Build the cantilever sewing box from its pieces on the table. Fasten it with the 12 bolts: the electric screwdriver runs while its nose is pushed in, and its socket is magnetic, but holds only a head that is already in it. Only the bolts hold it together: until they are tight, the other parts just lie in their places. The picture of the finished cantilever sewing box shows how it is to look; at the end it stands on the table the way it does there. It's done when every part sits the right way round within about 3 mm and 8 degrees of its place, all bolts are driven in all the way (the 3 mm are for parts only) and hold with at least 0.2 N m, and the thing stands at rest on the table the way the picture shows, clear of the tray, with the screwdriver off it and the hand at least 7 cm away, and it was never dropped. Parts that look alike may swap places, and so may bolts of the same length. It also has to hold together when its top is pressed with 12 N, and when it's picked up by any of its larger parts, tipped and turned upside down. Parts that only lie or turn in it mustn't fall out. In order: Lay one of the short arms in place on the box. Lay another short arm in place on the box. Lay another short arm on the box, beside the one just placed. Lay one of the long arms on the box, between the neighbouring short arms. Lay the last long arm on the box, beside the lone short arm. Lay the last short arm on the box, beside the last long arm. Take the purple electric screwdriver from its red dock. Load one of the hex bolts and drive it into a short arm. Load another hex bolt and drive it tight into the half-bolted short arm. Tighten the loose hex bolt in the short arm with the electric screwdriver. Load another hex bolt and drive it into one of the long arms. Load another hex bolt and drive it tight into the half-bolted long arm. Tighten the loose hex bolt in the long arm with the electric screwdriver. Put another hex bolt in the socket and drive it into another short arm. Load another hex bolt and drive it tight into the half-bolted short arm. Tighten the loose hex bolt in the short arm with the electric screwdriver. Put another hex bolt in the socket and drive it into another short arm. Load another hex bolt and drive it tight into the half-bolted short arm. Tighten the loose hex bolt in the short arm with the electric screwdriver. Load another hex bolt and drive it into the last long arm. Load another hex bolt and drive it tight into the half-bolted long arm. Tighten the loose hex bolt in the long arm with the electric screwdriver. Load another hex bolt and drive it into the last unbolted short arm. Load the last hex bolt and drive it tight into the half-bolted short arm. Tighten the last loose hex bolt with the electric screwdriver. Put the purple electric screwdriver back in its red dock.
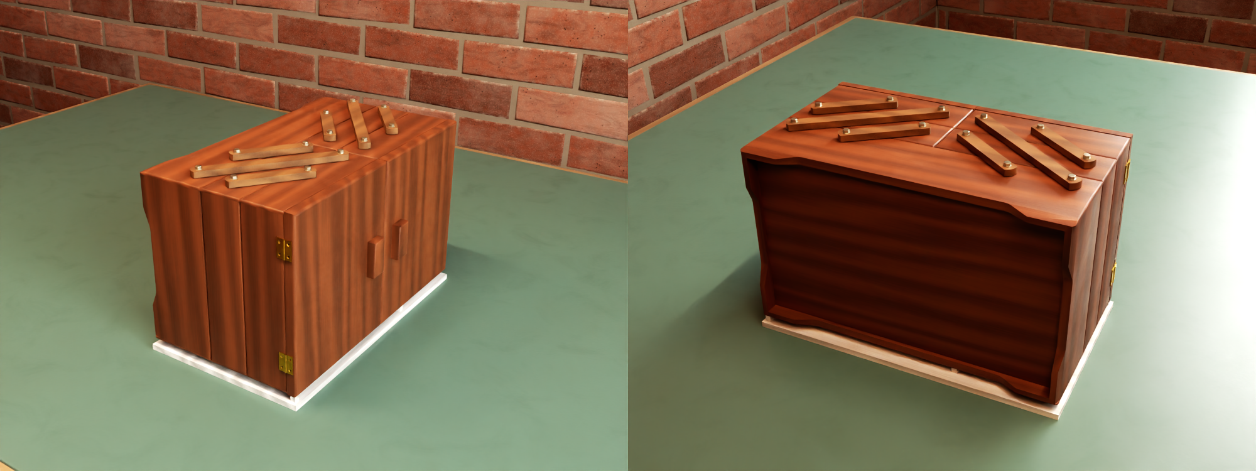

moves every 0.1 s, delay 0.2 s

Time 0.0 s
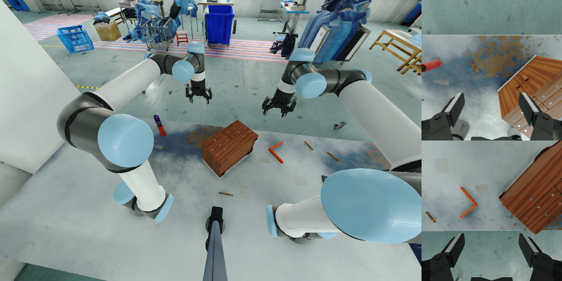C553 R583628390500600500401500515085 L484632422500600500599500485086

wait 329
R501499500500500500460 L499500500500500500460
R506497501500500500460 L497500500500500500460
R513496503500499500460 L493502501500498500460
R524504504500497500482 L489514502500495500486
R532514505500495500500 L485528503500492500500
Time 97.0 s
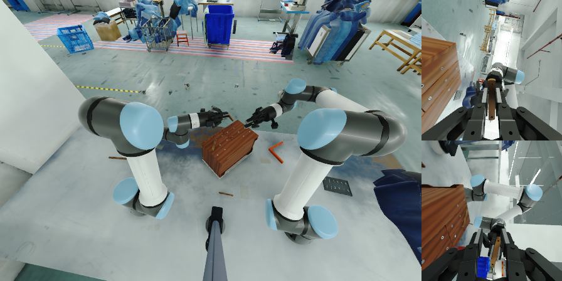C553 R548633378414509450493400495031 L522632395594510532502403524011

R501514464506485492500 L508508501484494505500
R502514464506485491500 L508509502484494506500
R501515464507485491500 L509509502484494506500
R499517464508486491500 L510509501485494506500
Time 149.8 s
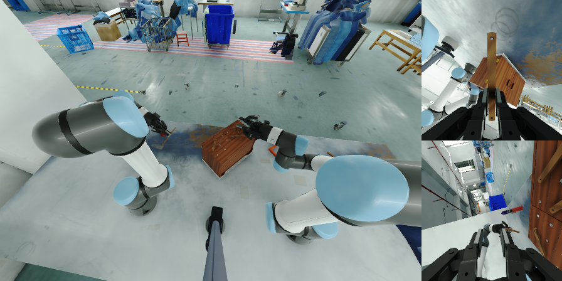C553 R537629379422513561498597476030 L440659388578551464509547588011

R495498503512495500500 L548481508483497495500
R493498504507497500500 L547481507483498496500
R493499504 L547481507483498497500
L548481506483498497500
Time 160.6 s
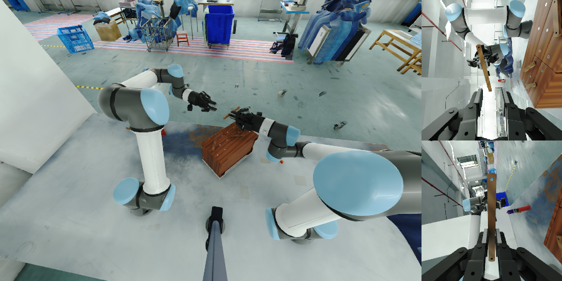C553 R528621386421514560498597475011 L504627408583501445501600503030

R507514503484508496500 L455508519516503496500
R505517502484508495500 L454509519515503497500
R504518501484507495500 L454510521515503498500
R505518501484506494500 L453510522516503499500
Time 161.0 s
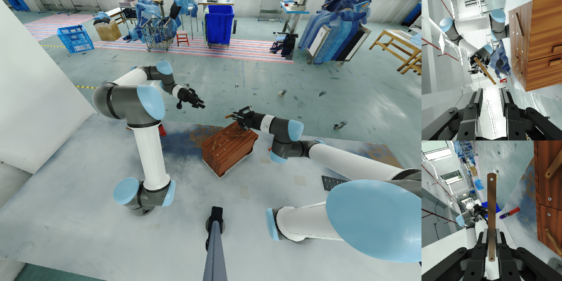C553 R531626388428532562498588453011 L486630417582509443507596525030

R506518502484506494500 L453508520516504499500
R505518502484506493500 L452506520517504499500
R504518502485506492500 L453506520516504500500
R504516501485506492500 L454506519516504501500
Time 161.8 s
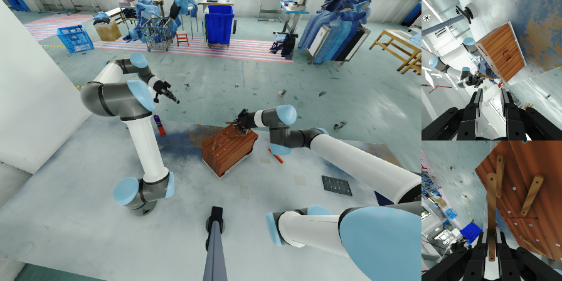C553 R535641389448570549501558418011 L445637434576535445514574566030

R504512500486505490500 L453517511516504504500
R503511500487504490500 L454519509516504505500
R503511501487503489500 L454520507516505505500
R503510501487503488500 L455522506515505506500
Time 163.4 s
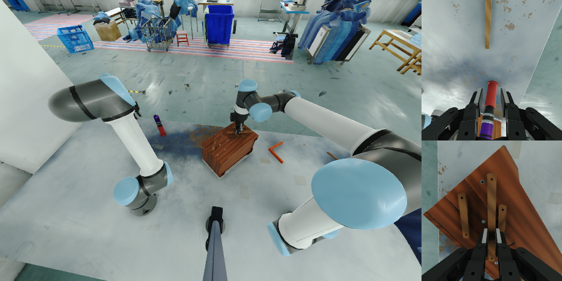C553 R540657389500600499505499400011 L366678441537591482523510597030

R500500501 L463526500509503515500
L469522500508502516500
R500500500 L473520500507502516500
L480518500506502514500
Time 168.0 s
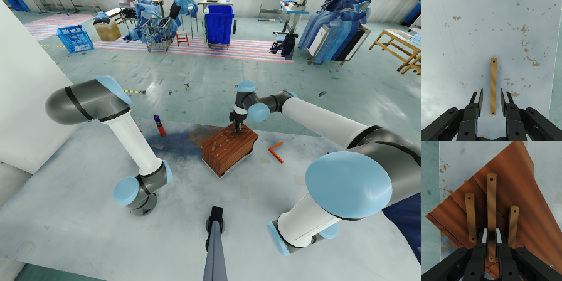C553 R539660393499600499505499400011 L340698441500600500528500596030

R500501500
hold
hold
hold
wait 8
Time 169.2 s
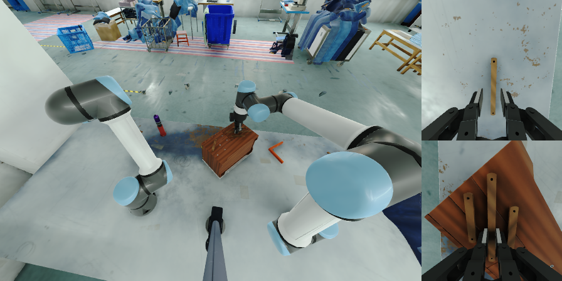C553 R539660393499600499504499400011 L340698441500600500528500596030

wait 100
R500501500500500500514 L501500500500500500494
R500501500500500500508 L504503500
L509507499
L515513497500501500500
L520517496
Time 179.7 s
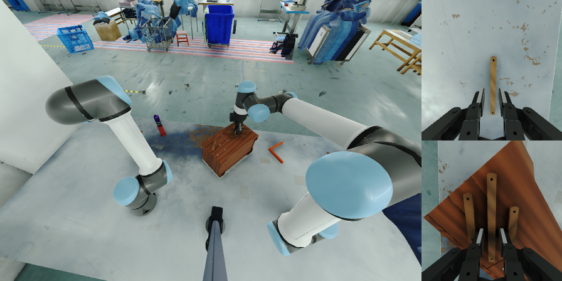C553 R539661393499600499504499400019 L342698441500600500528500596024

L517518497
L512518498
R500498500 L507515499
R500494500500500500511 L504511500
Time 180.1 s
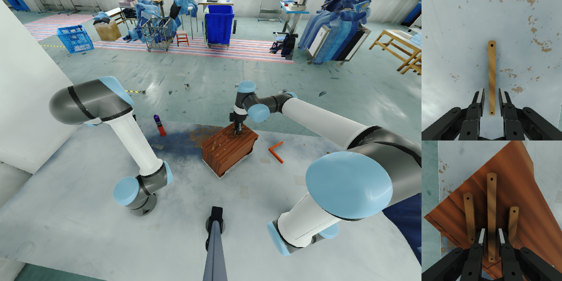C553 R539661392499600499504499400019 L349706439500600500529500596024

R500489500 L501506500
R500485500501500501500 L500503500500500500476
R500485499504500505500
R500489499508500510500
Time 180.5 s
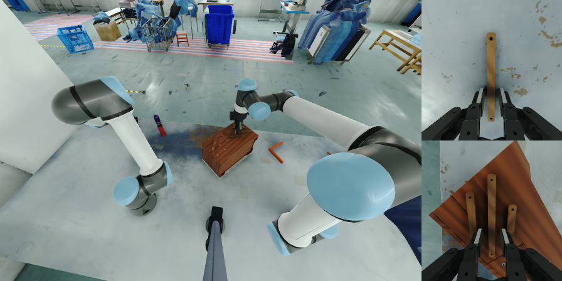C553 R539657392498600500504500400030 L350710439500600500529500596024

R499492498510500512500
R499491497511500512500
R500490497511500512500
R499491496511499512500 L500500500
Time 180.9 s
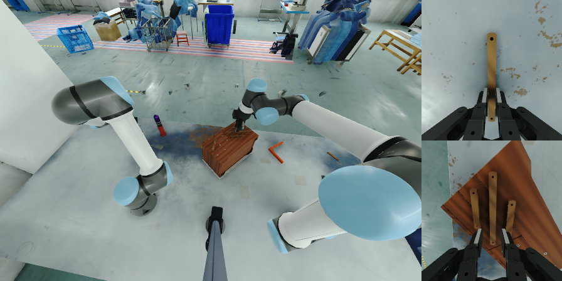C553 R539652392484598512503512401030 L350710439500600500529500596011

R499491496512499512500 L501492499500500499500
R499490495513498511500 L503482499499500497500
R500489495513498511500 L510472496498500494500
R500489494513498511500 L519468491496499489500
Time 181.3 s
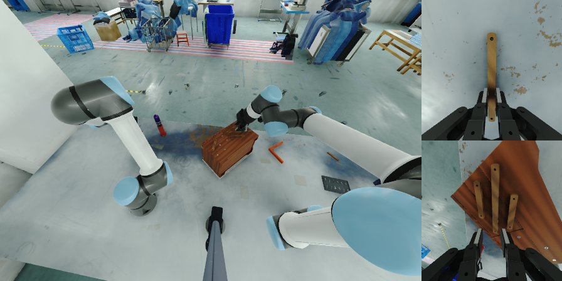C553 R539648390467590528501530404030 L351707439501600500529500596011

R500490494513497510500 L527466486494499486500
R499490494513497509500 L532467483493499485500
R499489494513497509500 L536466482492498486500
R499490494514496509500 L538468481491498486500
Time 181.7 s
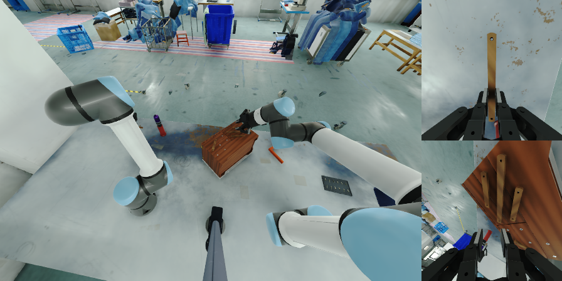C553 R538643388453577543498548412030 L359694434516598494528501596011

R499491495514495508500 L539468479490498486500
R499492496514495507500 L541468476489497486500
R499492496514495507500 L541468476489497487500
R500491496515495507500 L541470476489497488500
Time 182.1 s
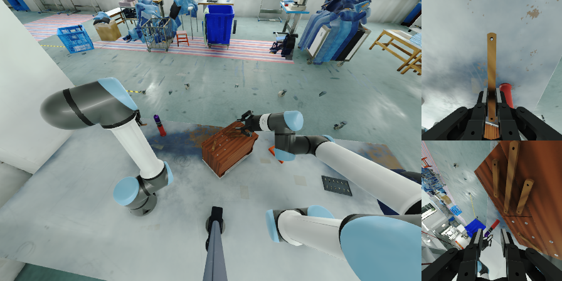C553 R538639385442561554497565424030 L376680426535592483525508596011

R500491496515495506500 L541471477488497489500
R499492495515495505500 L541471478487496489500
R498493495515494504500 L539472479487496489500
R499493497515494504500 L539473479487496490500
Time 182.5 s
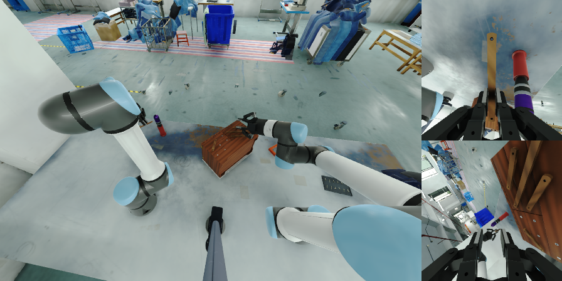C553 R538635383434545561495578438030 L391668417548583473523518596011

R498493498515494504500 L538475479486497491500
R498492498515493503500 L539475479485497492500
R498493498515493502500 L541475481485496492500
R499494499516494502500 L544476483485496493500
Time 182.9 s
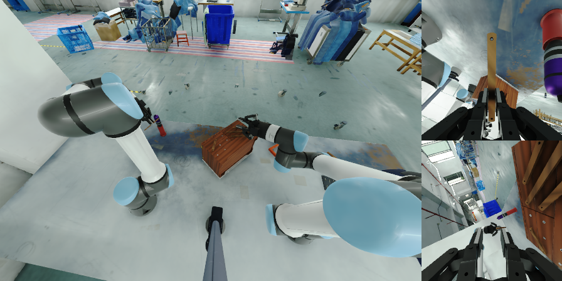C553 R537631381427525563496591459030 L410655406561568460521535591011

R498495499516493501500 L547477487485496494500
R497496499516493500500 L549478490485496494500
R497496500516493500500 L549480492485496495500
R496496500515493500500 L548482493485496496500
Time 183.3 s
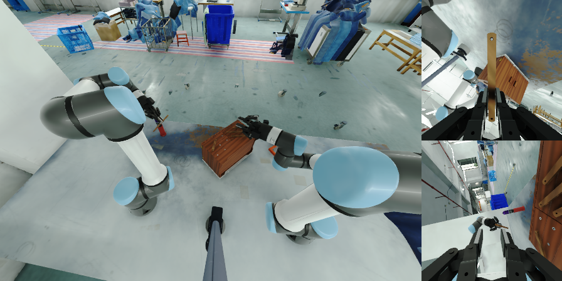C553 R537629380421510560498598481030 L430645400569553451519552583011

R495498502511495499500 L549484494485496496500
R493499504505497500500 L550486497485495497500
R494499504 L550487500485495498500
L551488501484496498500
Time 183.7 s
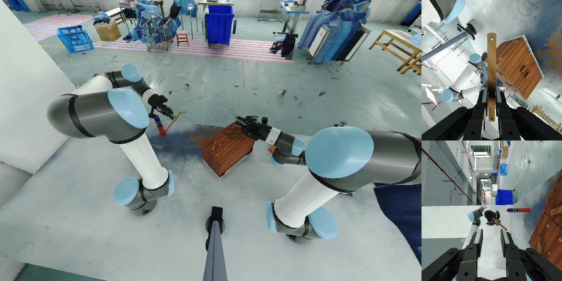C553 R535627380417501555501600499030 L451637397574539445518568571011

L552491501484496498500
R500500500501500500500 L551494502485495499500
L551494504485495500500
L551493504484496501500
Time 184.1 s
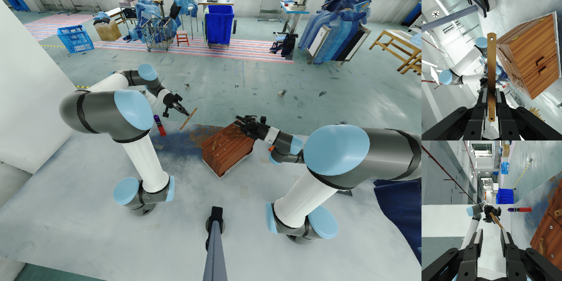C553 R534627380416500555500600499030 L473633397577525441515582555011

L552493503484496501500
L554494503484496501500
L551495502485496502500
L548495501485496503500
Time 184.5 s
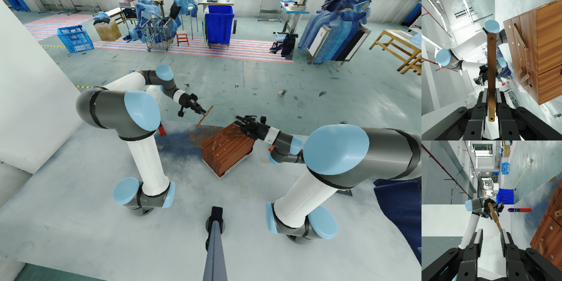C553 R534627380416500555500600500030 L495630398580514441511593536011

L541495501485496503500
L536496502485497504500
L529497501486497504500
L523499498487497503500
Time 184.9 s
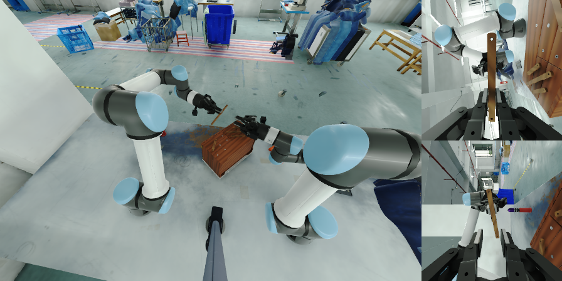C553 R534627380416500555500600500030 L513627398581506442506598518011

L516501497491498502500
L509501497496499501500
L504500498
L501500499
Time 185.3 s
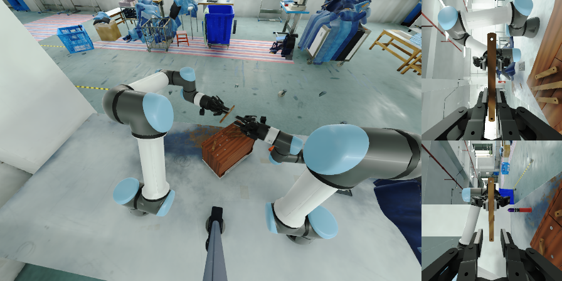C553 R534627380416500555500600500030 L523627398583500444500600501011

hold
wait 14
R499500501500500500494
R495500504
R491499507
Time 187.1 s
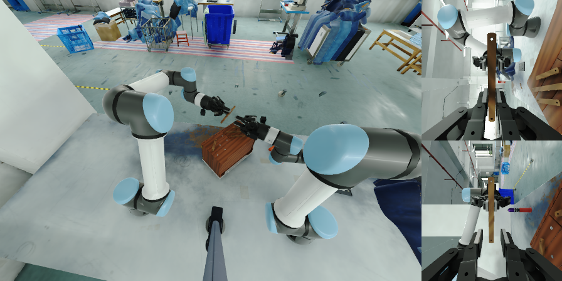C553 R534627381416500555500600500030 L524627397583500445500600500011

R488499509
R487500509
R487500509
R488500509
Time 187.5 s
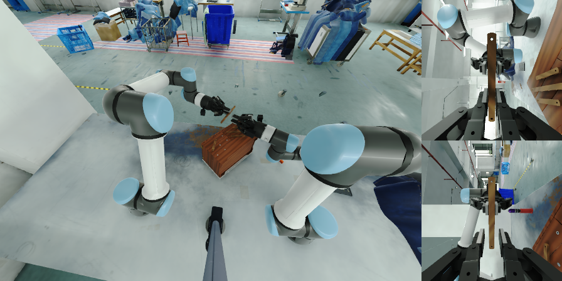C553 R529627384416500554500600500024 L524627397583500445500600500011

R490500507
R493500504
hold
hold
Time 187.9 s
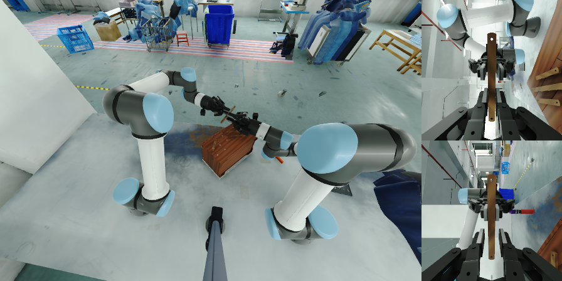C553 R524627387416500554500600500024 L524627397583500445500600500011

R500501500499500500476
hold
R500500500500500500500
hold
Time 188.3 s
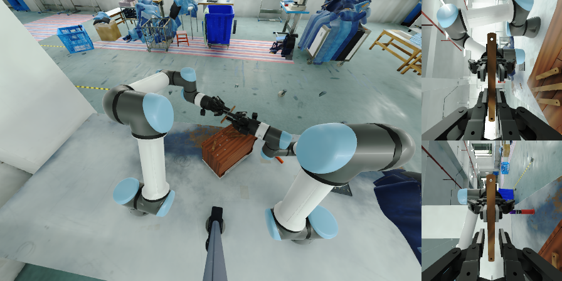C553 R524627388416500555500600499016 L524627397583500445500600500011

hold
hold
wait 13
L500500500500500500519
hold
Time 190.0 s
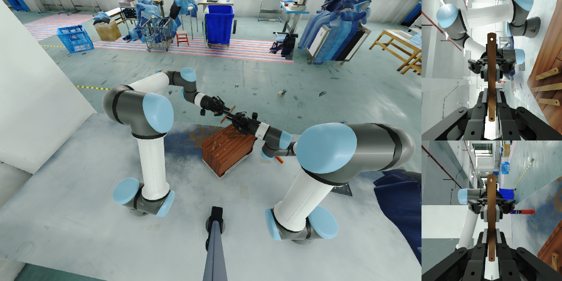C553 R524627388416500555500600500011 L524627397583500445500600500011

hold
hold
hold
hold
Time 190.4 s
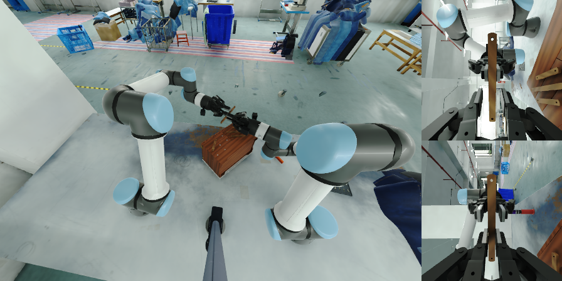C553 R524627388416500555500600499011 L524627397583500445500600500030

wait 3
L496500503
L488500508
R501502497 L480499514
R503505491499501499500 L476498517
R503506490495502497500 L475499517
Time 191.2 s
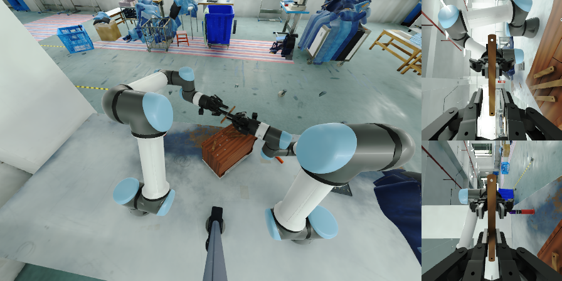C553 R524627387416500555500600499011 L520627400583500445500600500030

R501507492490504494500 L477501515
R499509493488505490500 L480501511
R498510492487505488500 L482500507502501499500
R497511490487504487500 L484500504506502497500
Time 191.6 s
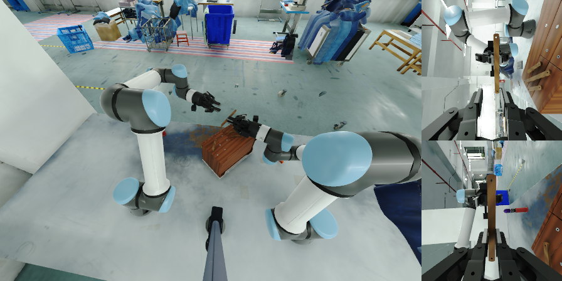C553 R525630384418510557505599490011 L510627407584500445500600500030

R496511490488503485500 L486501502511504496500
R496511490489502485500 L488502500515505495500
R495511489489501485500 L487501499516505494500
R495512489490500484500 L486501498515505494500
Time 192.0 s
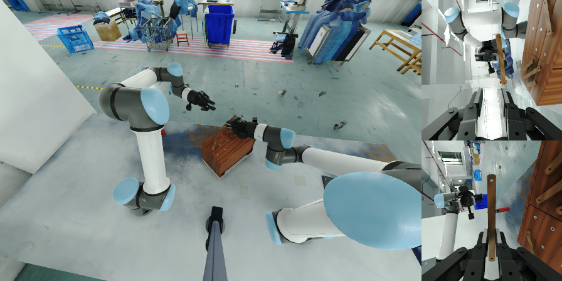C553 R523635380425534556522594473011 L503627408581503442505599512030

R496512489491499484500 L486501498515506494500
R496511489491498485500 L485502499516506495500
R496511489491497485500 L484502500516506495500
R495511490492496484500 L483501500516506495500
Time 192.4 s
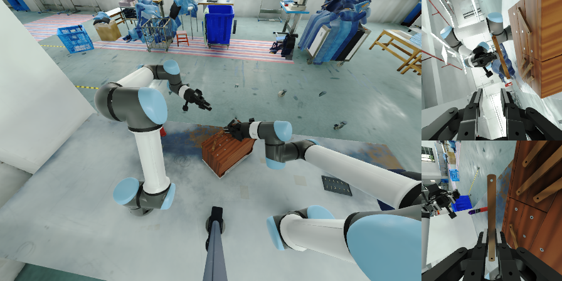C553 R521640376433555550540584462011 L498627408578509438514594531030

R496510491492496485500 L484501500515506495500
R497508492492495485500 L485501499515506495500
R496509492493494485500 L485501499515507495500
R496509493493494485500 L484501500515507495500
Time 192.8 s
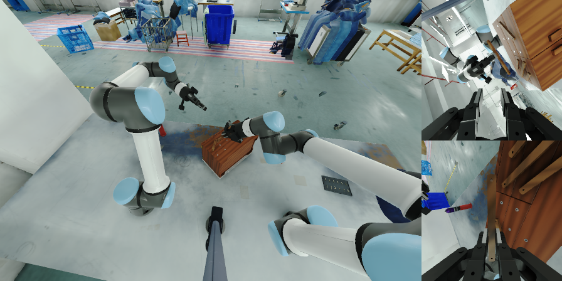C553 R519645371447576537561565455011 L490628408573519434527581553030

R497509493493494486500 L484502501515507496500
R497508493493493486500 L483502500516507496500
R497507494494493486500 L482502499516508496500
R498506495494492486500 L482502498515508496500
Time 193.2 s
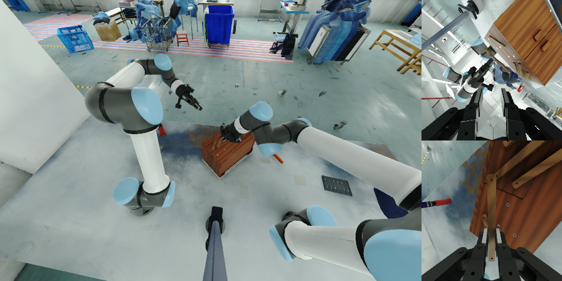C553 R518649369460588526576548456011 L484629408568528432537567565030

R499507496493492486500 L482502498515508496500
R499507497493492487500 L483502499515508497500
R498506496494491487500 L483501499515509497500
R499505496494491487500 L483501499515509497500
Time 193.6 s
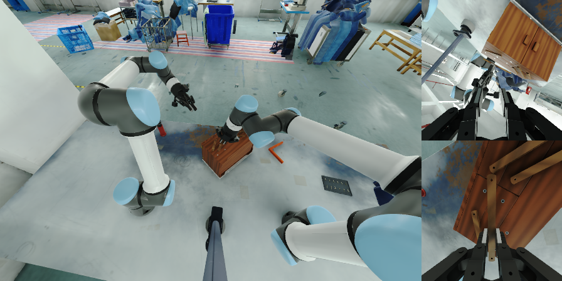C553 R517652366479597511590524463011 L475630407562541433550545574030

R499505496493491487500 L482501499515509497500
R499506497495493490500 L483501499515509498500
R499508498497496494500 L483502499515509498500
R499507499 L483501498515509498500
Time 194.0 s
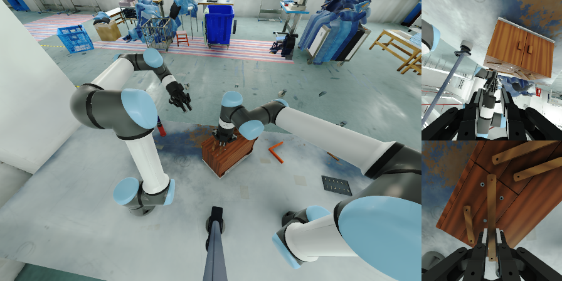C553 R517654364495600502596506473011 L468630407556551435561528575030

R500504500 L482502499515510499500
L482501499515511499500
L483501499514510499500
L483501499514510500500
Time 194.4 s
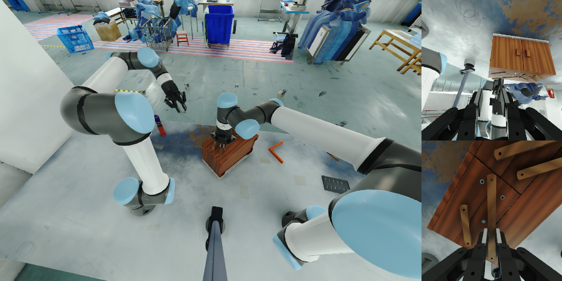C553 R516657364500600499597500476011 L459631406549565441573507568030

L483502499514511500500
L483502499514511501500
L484502500514510501500
L484501501514511501500
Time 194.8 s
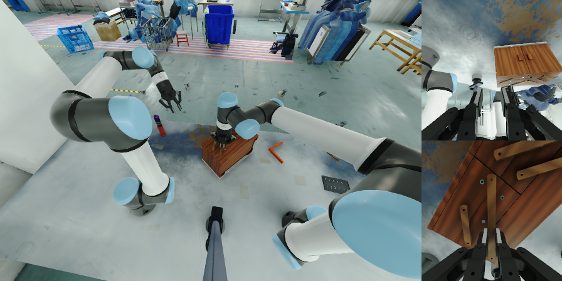C553 R516657364500600499597500476011 L453632406542574448582494558030

L484502500514511502500
L485501500514511503500
L486502499513511503500
L486502499513512504500
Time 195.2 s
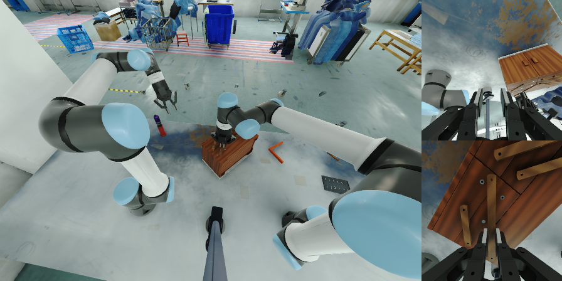C553 R516657364500600499597500476011 L445633406532586460591484539030

L487502499513512504500
L489501499513512505500
L489502500513511505500
L489502500513511506500
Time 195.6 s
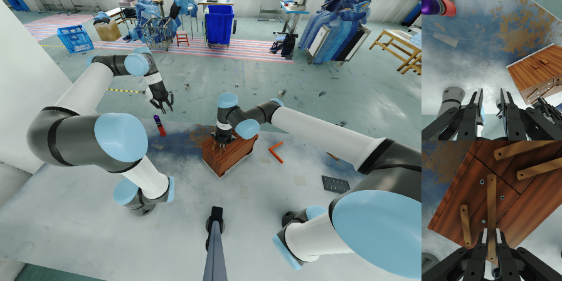C553 R516657364500600499597500476011 L439634406522594472597483519030

L489502500512512506500
L491501500512512507500
L491500500512511508500
L492501500510509507500
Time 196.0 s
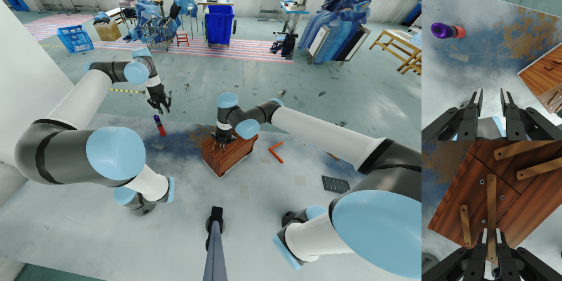C553 R516657364500600499597500476011 L434635406511599487599489499030

L491503500507507505500
L493503499504504504500
hold
hold
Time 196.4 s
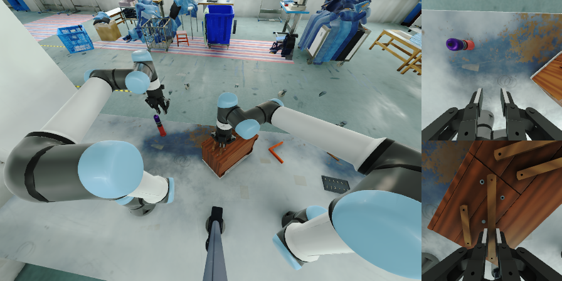C553 R516657364500600499597500476011 L430635406501600499599499486030

L500500500500500500500
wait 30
R498500500
R494502501500499500500
R491504502
